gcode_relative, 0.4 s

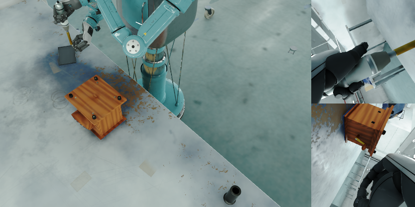R 436 -112 171, 88 -27 -39, 30 95 2, 0, tips 18 40 106, 19 53 107, 7 44 67. L 498 -30 378, 81 46 -37, -50 86 -3, 0, tips 66 -95 79, 21 -30 74, 5 -30 60. Base. Camera 798 879 1042, -40 -43 -80, -74 67 1

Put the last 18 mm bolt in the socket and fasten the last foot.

T1 G91 G1 X-3.6 Y29.1 Z34.8 A-3.1 B-9.3 C6.8 S0.0
